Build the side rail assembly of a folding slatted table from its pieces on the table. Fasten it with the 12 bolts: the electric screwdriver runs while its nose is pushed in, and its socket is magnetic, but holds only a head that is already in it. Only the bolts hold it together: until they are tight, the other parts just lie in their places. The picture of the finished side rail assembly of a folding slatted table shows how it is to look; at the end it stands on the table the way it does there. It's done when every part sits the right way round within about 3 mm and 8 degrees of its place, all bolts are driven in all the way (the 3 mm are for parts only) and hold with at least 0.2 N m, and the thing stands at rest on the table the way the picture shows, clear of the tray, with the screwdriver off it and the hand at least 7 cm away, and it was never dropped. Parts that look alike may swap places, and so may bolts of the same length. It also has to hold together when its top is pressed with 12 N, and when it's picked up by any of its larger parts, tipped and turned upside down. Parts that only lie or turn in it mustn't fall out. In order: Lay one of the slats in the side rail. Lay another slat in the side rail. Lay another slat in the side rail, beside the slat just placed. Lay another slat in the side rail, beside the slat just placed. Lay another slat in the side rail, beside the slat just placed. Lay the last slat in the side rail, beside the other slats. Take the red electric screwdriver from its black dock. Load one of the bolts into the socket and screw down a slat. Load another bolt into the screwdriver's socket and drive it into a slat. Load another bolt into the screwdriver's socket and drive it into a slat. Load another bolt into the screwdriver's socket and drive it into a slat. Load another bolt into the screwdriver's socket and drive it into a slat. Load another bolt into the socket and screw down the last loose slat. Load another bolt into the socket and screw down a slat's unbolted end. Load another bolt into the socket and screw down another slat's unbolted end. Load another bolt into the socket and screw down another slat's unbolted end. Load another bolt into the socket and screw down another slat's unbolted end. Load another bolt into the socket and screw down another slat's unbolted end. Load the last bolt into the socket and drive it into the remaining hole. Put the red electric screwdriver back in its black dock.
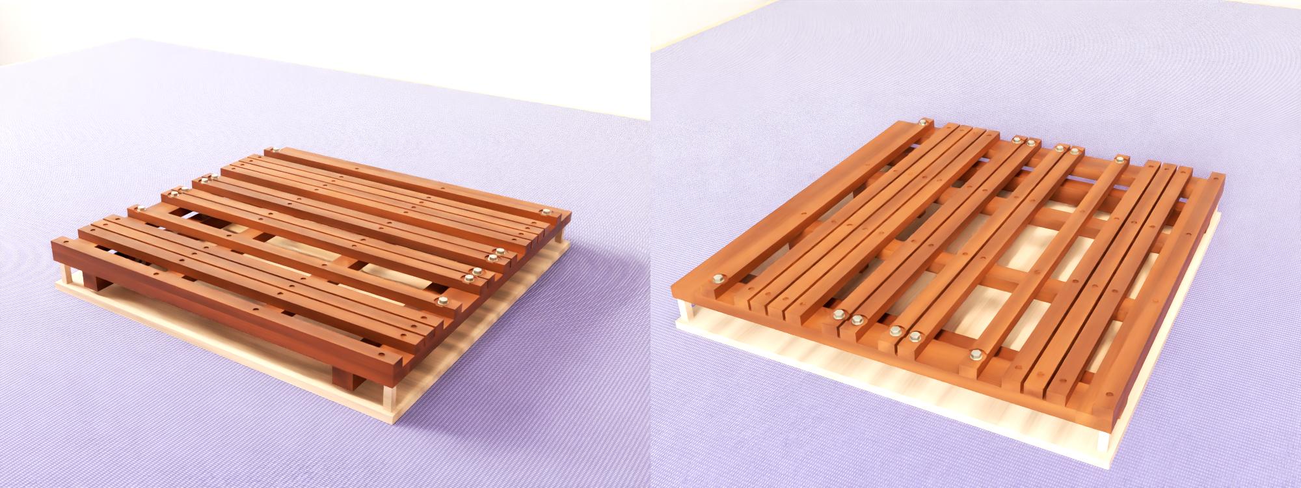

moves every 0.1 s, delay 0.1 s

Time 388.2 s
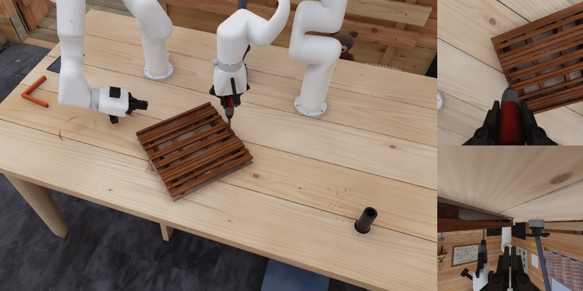C552 R430765503592535515484500599002e402657549 L509739479501600499402500482032e587650547

L501495500
L500493500
L500493499
L500497500
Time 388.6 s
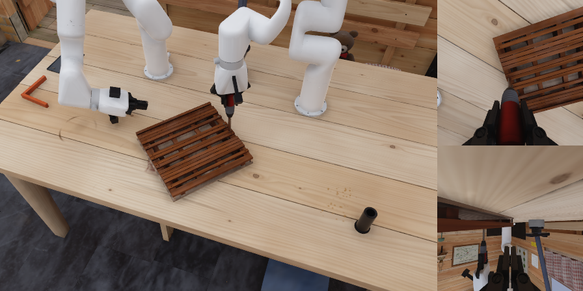C552 R430765503592535515484500599002e402657549 L509737479500600498402499479032e588650549

L500498500
hold
hold
hold
